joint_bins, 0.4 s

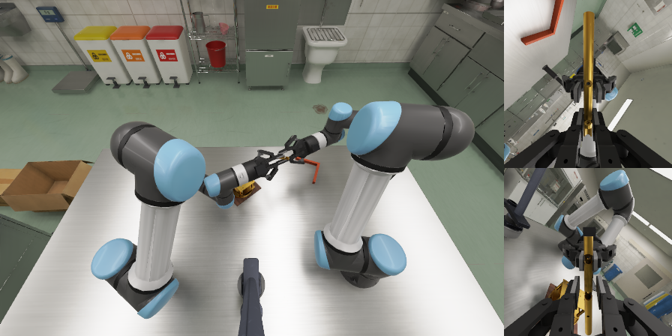R joints -9 21 104 36 36 135, 439 -144 232, -45 89 -1, 63 32 71, 24. L joints 33 33 126 248 59 -45, 402 -115 253, 43 -90 -1, 64 30 70, 11. Camera -86 -1 856, 60 -1 -80, -2 -100 0

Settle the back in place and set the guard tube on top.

128 127 128 128 129 128 73 128 128 128 128 128 128 0
